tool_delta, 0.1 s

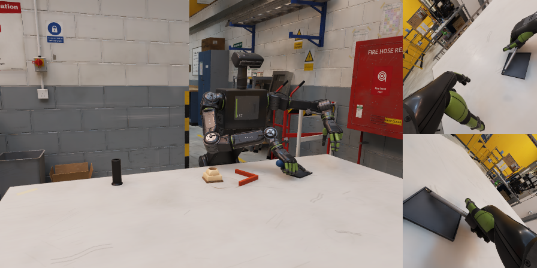R 418 465 1336, -1 99 -15, 57 -12 -81, 0, tips 64 96 79, 21 45 87, 5 39 82, -11 37 77, -29 44 74. L 662 346 1481, 0 100 1, -8 -1 100, 96, tips 15 11 123, 23 -104 125, 6 -104 125, -10 -40 66, -21 -40 60. Base. Camera 468, 0 19 98, 100 -1 0

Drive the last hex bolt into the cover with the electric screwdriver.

R500500501t499500501i500498494m500501494r500500494l500500498 L500500500500500500499t500500500i501501501m500499499l500500500 B500500500
